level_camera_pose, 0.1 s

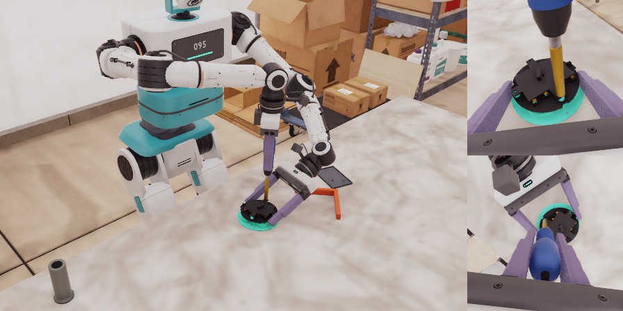R 105 743 1211, -1 100 0, -13 0 -99, 35. L 89 889 1176, -74 48 -48, -53 2 85, 107. Base. Camera 911, 1 51 86, 100 -1 0
R526686553499600500487500401035 L522722544426548452447502585107 B500500500

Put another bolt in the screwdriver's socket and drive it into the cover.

R526685552500600500487500401025 L522723544426549453446500584097
